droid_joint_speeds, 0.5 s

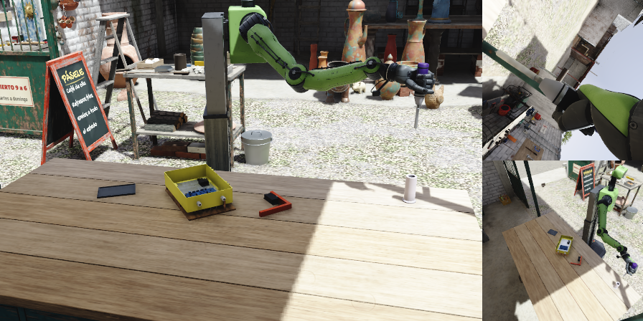R joints 39 48 59 -26 -55, 634 -710 1204, 25 -97 -6, 96 25 -7, 0, tips 36 64 102, 20 35 71, 6 34 70, -9 31 65. Torso joints 801. Base. Camera 25 -2305 1590, -1 93 -37, 100 0 -3

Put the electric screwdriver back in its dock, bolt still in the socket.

[-0.01, 0.00, -0.01, 0.02, 0.01, 1.00, 0.000, 0.000, 0.000, 0.000, 0.000, 0.000, 0.000, 0.000, 0.000, 0.000, 0.000, 0.000, -0.072, 0.000, 0.000, 0.000]
